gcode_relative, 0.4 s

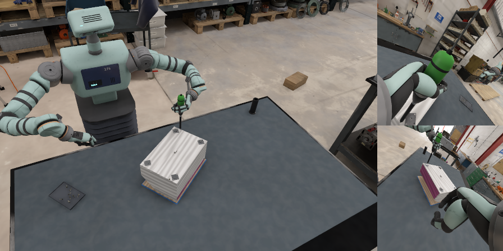R 470 -150 297, -19 8 -98, 36 93 1, 4, tips 15 27 91, 15 51 92, 6 36 62. L 403 278 322, -8 -97 -23, -100 7 6, 0, tips 12 -35 102, 17 -40 104, 4 -38 102. Base. Camera 1314 -112 1151, -64 34 -69, 42 90 5

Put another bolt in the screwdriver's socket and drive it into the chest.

T1 G91 G1 X0.0 Y0.0 Z0.0 A0.0 B0.0 C0.0 S4.4
T2 G91 G1 X1.6 Y1.0 Z-1.6
